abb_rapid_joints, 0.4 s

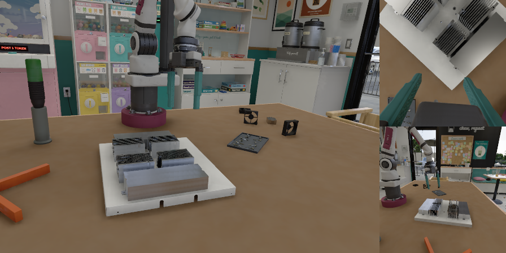R joints -8 9 134 -20 34 67, 307 21 139, 17 -7 -98, -84 -53 -10, 73. Camera 949 -277 298, -85 43 -30, 43 90 5
MoveAbsJ [-8.2,8.8,133.7,-19.8,33.9,67.1], vmax, fine, tool0;
g_MoveTo 73.2;

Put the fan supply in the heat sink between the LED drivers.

MoveAbsJ [-24.8,7.3,135.6,-23.9,26.1,63.9], vmax, fine, tool0;
